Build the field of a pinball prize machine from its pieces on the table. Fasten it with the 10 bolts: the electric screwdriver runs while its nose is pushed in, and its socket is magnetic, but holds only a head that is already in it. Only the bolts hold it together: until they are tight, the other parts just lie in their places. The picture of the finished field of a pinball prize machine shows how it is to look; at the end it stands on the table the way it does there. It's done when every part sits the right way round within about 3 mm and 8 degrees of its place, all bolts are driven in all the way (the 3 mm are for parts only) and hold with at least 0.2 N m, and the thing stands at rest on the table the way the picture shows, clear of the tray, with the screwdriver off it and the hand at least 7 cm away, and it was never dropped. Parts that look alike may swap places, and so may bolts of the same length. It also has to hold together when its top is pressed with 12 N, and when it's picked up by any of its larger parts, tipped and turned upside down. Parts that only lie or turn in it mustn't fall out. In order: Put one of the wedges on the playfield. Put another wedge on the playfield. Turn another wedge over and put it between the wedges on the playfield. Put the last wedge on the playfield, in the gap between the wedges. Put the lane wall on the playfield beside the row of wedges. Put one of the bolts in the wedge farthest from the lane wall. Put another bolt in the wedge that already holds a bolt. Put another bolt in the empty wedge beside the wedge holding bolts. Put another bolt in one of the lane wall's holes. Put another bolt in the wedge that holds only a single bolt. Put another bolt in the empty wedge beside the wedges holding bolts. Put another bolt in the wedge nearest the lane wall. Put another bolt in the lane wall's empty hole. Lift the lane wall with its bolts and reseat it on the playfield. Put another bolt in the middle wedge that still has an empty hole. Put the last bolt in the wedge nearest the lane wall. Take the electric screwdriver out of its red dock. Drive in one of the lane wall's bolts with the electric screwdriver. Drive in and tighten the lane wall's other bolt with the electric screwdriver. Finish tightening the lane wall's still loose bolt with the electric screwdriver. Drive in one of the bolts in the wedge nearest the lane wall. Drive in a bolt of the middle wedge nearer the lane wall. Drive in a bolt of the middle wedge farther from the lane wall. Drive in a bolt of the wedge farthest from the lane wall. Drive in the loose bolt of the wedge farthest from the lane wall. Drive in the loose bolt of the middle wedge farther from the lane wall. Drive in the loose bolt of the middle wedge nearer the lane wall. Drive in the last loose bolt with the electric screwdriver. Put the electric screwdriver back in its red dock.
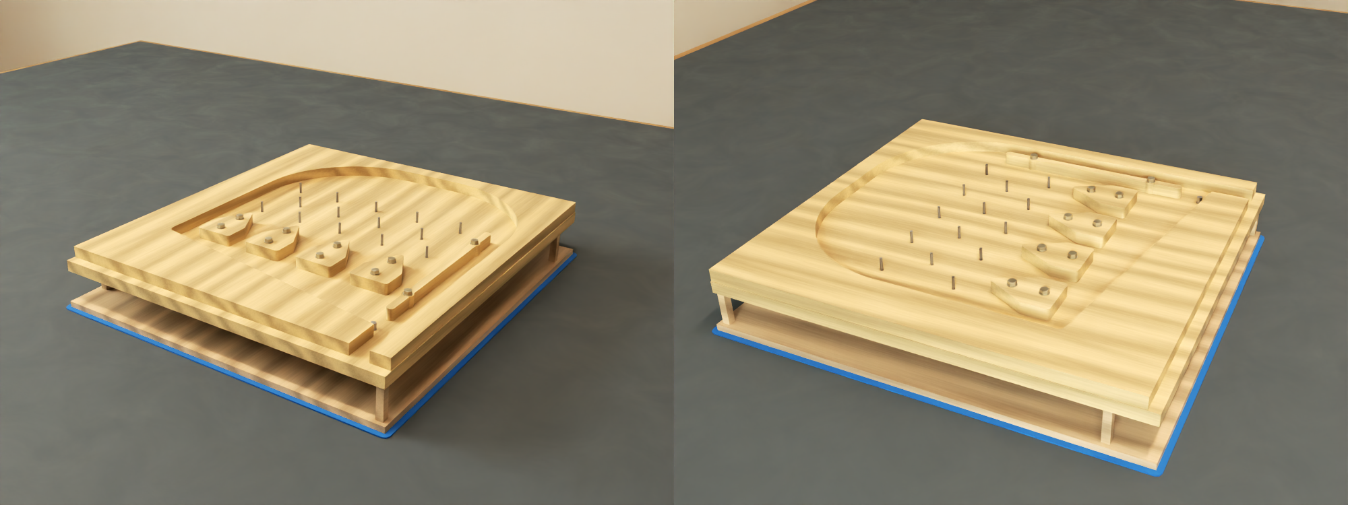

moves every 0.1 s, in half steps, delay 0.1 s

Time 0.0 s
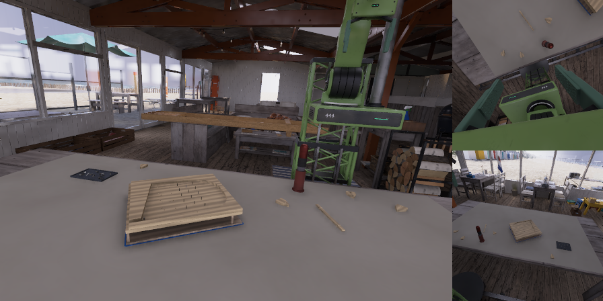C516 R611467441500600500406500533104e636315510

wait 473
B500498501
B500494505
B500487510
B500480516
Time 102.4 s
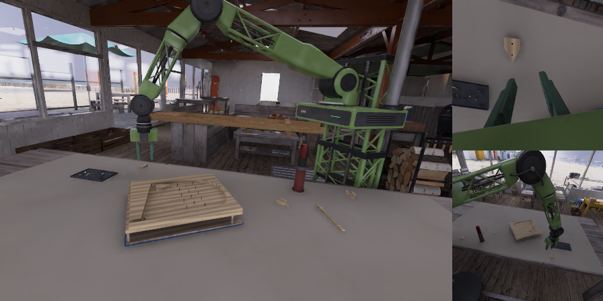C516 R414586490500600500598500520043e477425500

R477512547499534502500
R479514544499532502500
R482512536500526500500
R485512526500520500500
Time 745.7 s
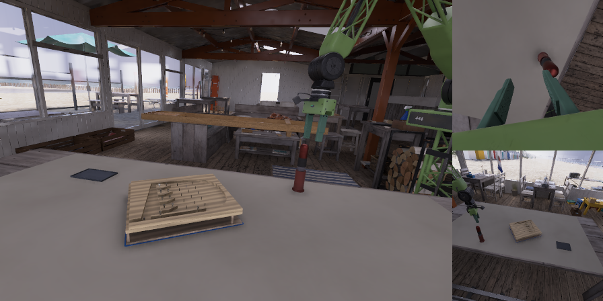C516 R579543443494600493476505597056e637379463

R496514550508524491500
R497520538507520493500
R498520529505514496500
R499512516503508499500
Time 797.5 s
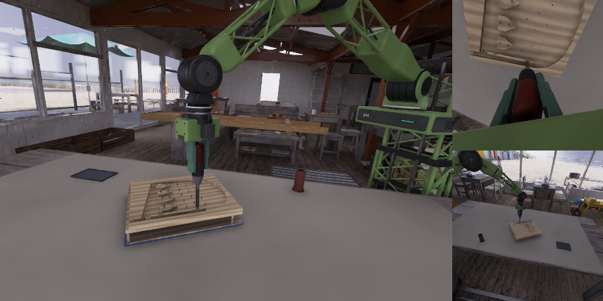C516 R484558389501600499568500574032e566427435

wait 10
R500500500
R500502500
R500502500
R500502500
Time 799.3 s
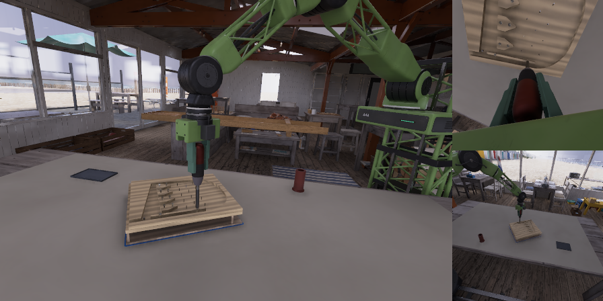C516 R484558389500600499568501574032e566427435

R500512500
R502512501
R503512499
R501512498
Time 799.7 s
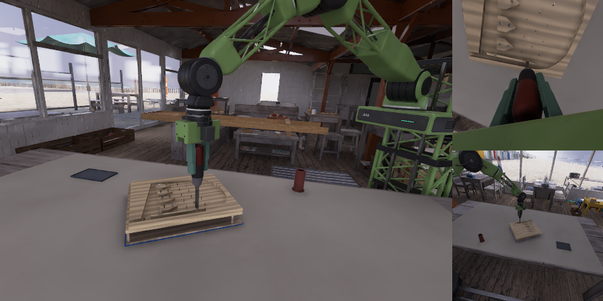C516 R484559389500600499568501574032e566428435

hold
hold
hold
hold
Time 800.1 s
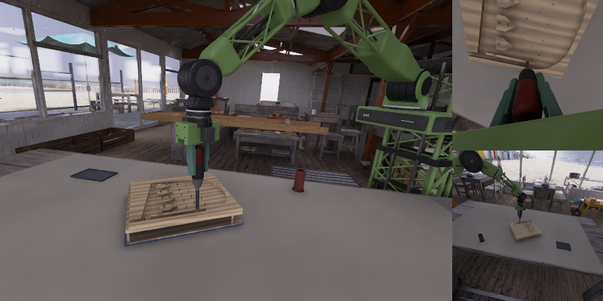C516 R484560389501600499568500574032e566429435

R500508500
hold
hold
R500508500
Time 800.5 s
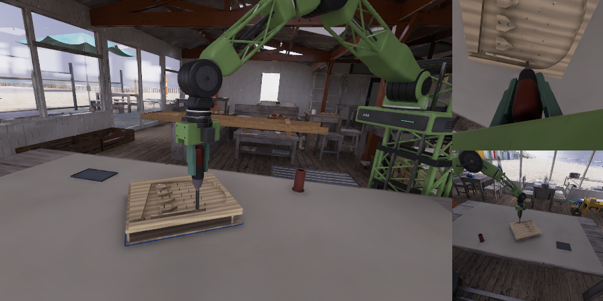C516 R484560389501600499568500574032e566429435

hold
hold
R500508500
hold
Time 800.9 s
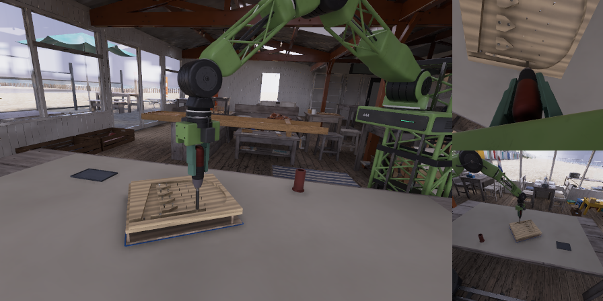C516 R484560389501600499568500574032e566429435

hold
hold
hold
hold
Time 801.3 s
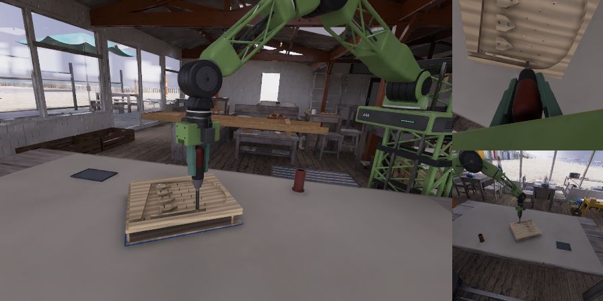C516 R484560389501600499567500574032e566429435

hold
hold
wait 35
R500504500
R500498500
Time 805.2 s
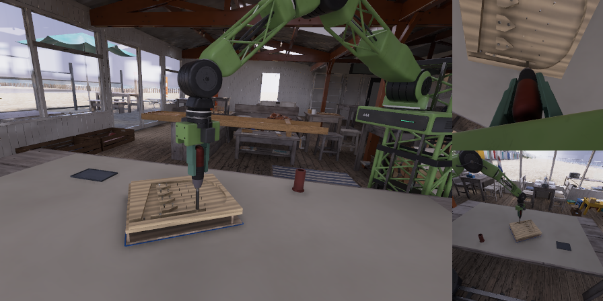C516 R484560389501600499568500574032e566429435

R500492500
R500488500
R500482500
R497480501
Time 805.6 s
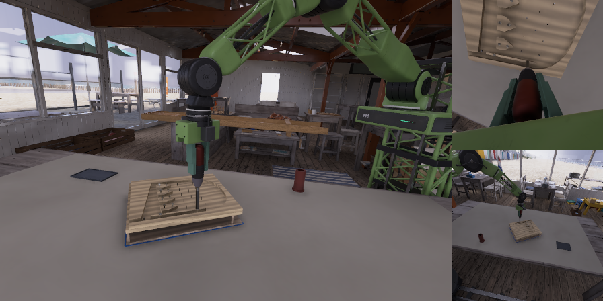C516 R484559389501600499568500574032e566428435

R488488504
R476494508
R466494512
R458496513
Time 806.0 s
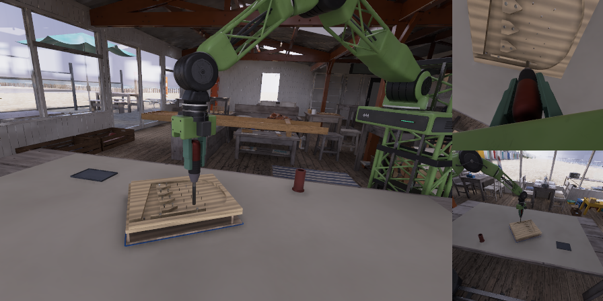C516 R481556390501600499568500574032e566428436

R455498514
R455500514
R459500512
R466502509
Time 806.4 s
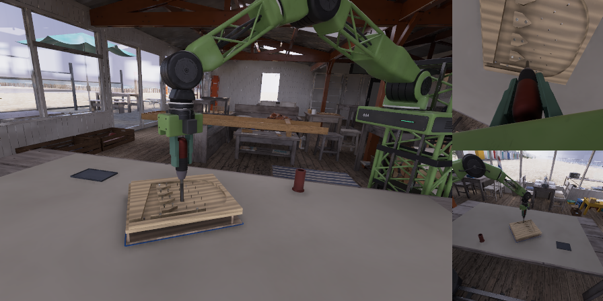C516 R471556393501600499568500574032e562435439

R478502507
R490500505
hold
hold
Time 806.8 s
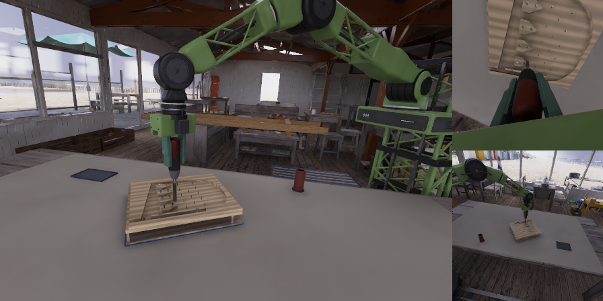C516 R467556394501600499568500574032e559440440

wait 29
R499498497
R499498494
R498498492
R497498491
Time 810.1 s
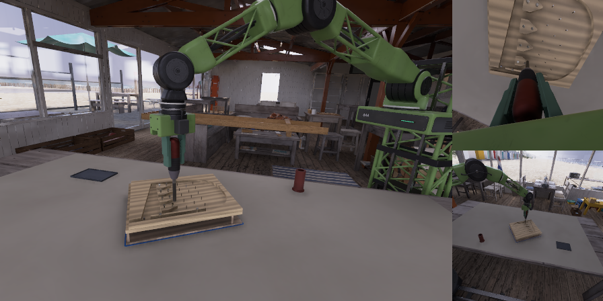C516 R467556393501600499568500574032e559440440

R495500490
R494500491
hold
R501498498
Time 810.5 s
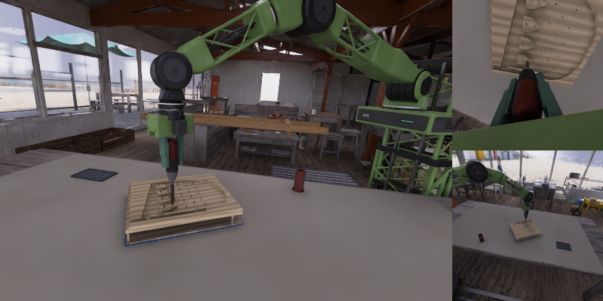C516 R466557391501600499568500574032e559442439

hold
hold
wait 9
R500500500
hold
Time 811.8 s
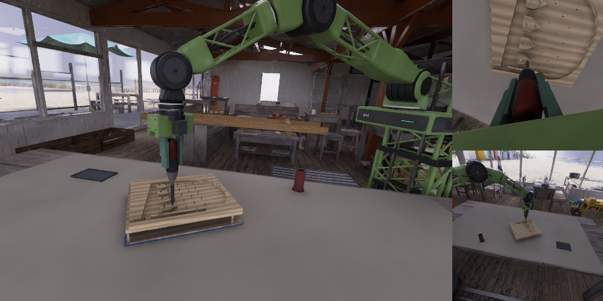C516 R466557391501600499568500574032e559443439

R500502500
R500502500
R499502502
R499502502
